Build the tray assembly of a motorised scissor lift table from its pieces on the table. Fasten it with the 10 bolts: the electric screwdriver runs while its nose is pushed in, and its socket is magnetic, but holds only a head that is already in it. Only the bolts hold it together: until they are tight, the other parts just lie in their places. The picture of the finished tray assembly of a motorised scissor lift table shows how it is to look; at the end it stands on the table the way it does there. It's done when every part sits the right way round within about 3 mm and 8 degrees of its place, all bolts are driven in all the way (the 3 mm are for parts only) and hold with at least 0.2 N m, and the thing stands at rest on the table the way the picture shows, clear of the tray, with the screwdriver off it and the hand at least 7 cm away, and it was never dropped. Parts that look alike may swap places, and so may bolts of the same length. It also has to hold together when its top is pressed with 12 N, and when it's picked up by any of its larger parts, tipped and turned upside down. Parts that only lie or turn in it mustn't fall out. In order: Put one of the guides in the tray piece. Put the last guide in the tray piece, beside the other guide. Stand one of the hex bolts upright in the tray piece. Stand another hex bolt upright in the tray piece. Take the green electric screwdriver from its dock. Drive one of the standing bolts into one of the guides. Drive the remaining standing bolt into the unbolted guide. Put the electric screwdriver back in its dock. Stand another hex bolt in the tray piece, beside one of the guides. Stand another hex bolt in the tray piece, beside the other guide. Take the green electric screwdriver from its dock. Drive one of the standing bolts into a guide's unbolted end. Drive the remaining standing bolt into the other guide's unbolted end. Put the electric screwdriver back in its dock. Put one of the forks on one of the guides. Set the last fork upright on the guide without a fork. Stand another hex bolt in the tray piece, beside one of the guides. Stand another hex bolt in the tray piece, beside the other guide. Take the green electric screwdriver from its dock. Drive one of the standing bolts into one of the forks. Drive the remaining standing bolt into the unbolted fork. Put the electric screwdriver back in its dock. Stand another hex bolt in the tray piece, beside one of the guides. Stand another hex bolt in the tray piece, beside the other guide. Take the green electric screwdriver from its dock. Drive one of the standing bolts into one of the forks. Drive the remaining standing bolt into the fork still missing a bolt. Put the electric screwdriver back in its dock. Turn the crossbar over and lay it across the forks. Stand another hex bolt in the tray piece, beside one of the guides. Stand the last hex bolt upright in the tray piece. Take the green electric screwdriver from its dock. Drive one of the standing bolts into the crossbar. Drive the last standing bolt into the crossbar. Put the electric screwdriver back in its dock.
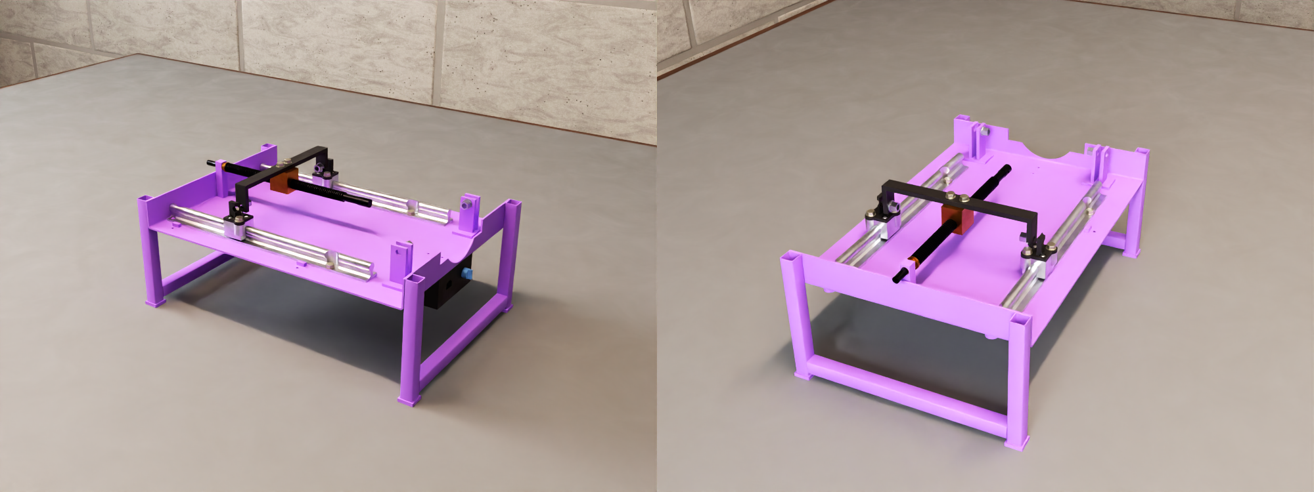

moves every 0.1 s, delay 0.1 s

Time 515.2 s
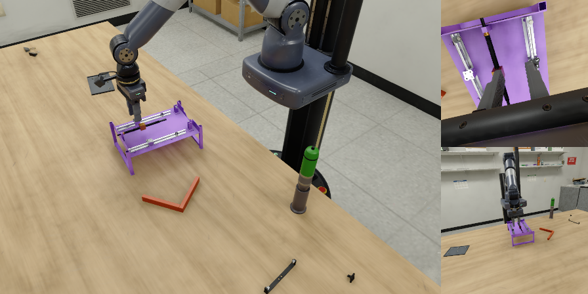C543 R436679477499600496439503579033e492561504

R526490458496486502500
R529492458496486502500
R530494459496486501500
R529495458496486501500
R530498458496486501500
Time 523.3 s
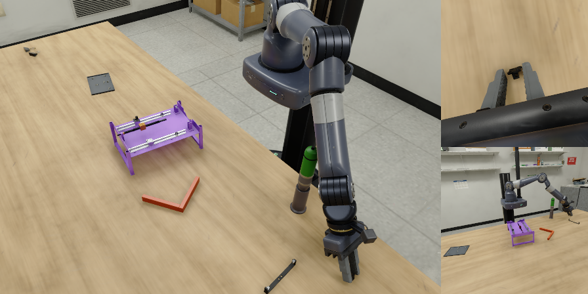C543 R584710358524585454425486436026e565600445

hold
hold
hold
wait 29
R500497501
R500494502
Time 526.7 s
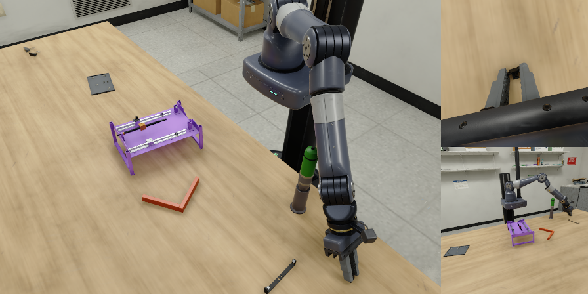C543 R584709358524585454425486436018e565600446

R499490503500499501500
R499488503501498502500
R499490504502496505500
R500494506502493508500
R500496508503491510500
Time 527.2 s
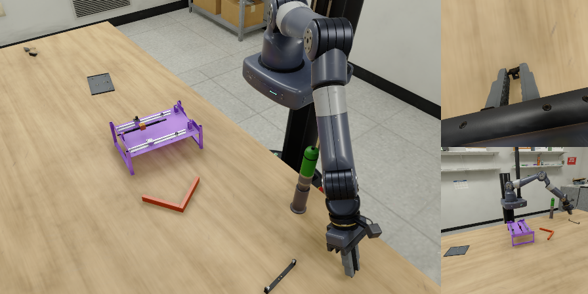C543 R584705360521588457430482430018e566595447

R499497509504491512500
R499497510504490514500
R500497510504489514500
R499497510504488514500
R499498511504488514500
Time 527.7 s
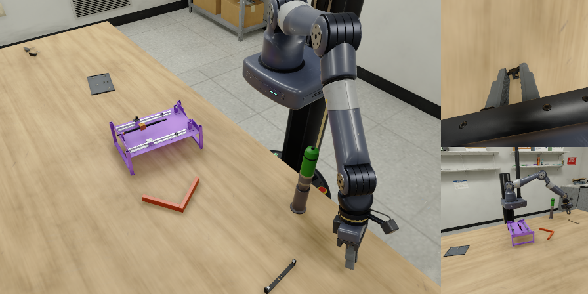C543 R584704364506594467452474416018e571593448

R500499511504489514500
R499499510504489515500
R499500510504489515500
R499500510504489514500
R499499510504489514500
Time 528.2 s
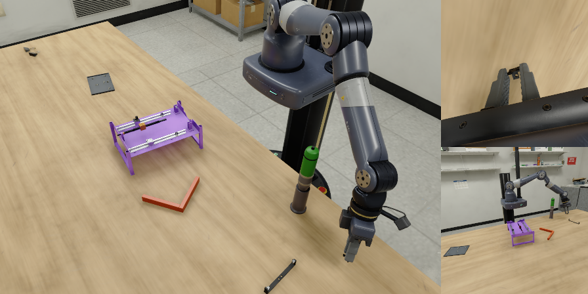C543 R583704370486596474479471407018e577594449

R499499510504489514500
R500499510504488514500
R499499509504488514500
R499499509504489514500
R499499509504489514500
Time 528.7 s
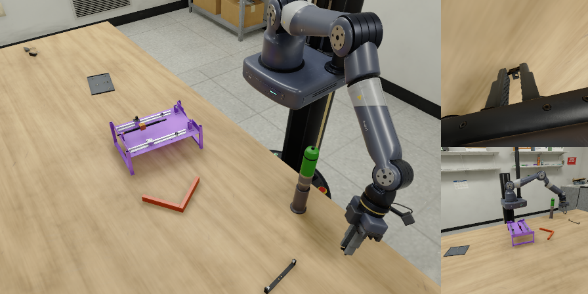C543 R583704374467591476507477403018e584595450

R499500509504489515500
R498502509504489514500
R499502509504489514500
R499502509504489514500
R499502509504489514500
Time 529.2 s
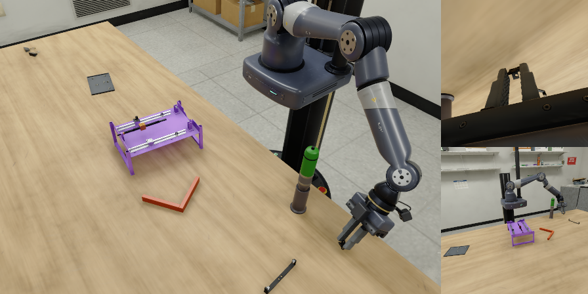C543 R583705379448582474533491406018e590599452

R499504508503490512500
R500506506502493508500
R500507504501496505500
R500507502
R500505501
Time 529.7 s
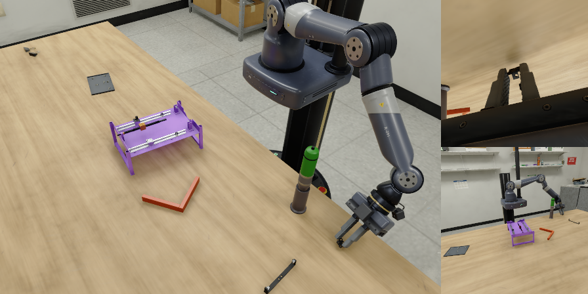C543 R583708381440575471544500410018e594603452

R500502501500500500500
R499501501500499500514
R499500501500500500510
R499499500500500500500
R500500500
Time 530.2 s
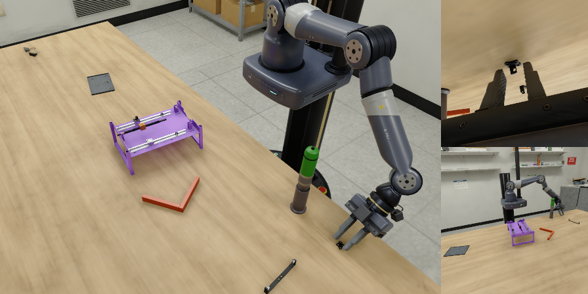C543 R583709381440575471544500410028e594604452

R500500501
hold
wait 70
R500497501
R502494502
R504490503
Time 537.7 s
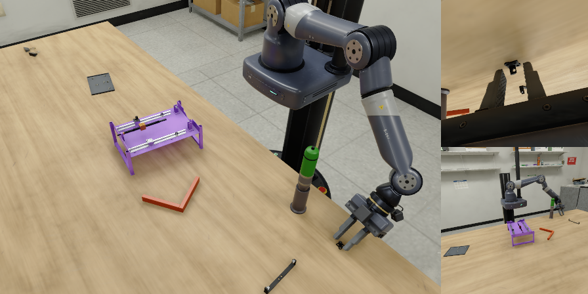C543 R583709382440575471544500410028e594603452

R505487504500501499492
R504488504499504498500
R502493503499507497500
R500497501499510495500
R499499501498512493500
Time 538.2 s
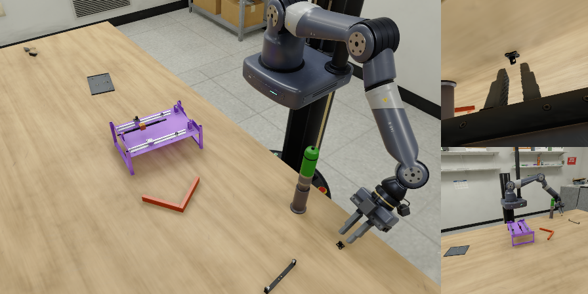C543 R585704383441577474538498407020e594600453

R498500501498514492500
R498500501497516492500
R498501501497516492500
R498501501498516491500
R498501500498516491500
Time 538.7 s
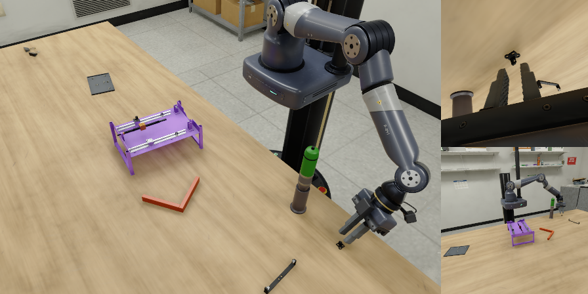C543 R584705383448584486509489401020e590601451

R498501500498517492500
R500501501497516492500
R499501501497516491500
R499500501497516491500
R499501500498516491500
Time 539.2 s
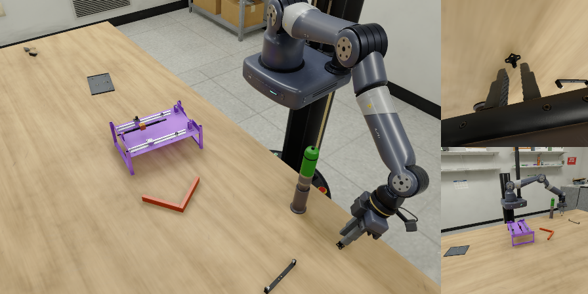C543 R584706383460591497476486404020e586601449

R500501500498516491500
R500500500497517492500
R500500500497516492500
R499500500498516491500
R499500500498516491500
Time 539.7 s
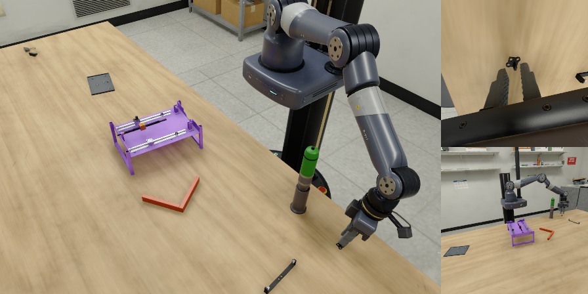C543 R584706382474597502445488417020e580601448

R500500499497516492500
R500500499497516492500
R501499499497517491500
R500499499497516491500
R500500499498514492500
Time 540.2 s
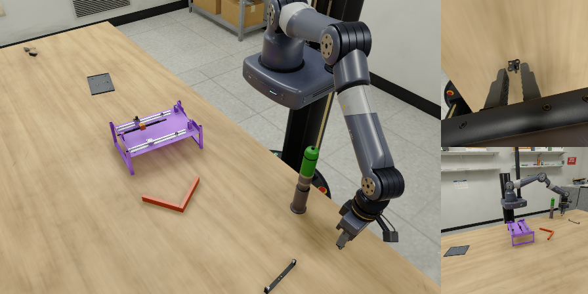C543 R584706381491600503421495439020e575598447

R500500499498511494500
R500499499499508496500
R500499500499504497500
hold
R500499501500500500500
